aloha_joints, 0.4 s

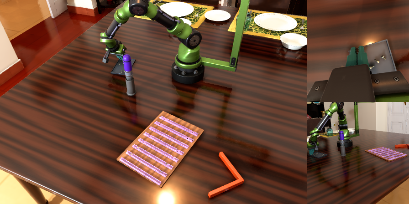R joints 39 45 -42 110 -17 49 95, 6 -387 21, -53 -2 -85, -4 100 0, 6. Camera 1064 321 819, -66 -33 -68, -41 91 -4
[0.686, 0.787, -0.729, 1.918, -0.299, 0.849, 1.651, 0.07]

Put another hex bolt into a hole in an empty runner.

[0.643, 0.761, -0.741, 1.940, -0.307, 0.874, 1.663, 0.04]
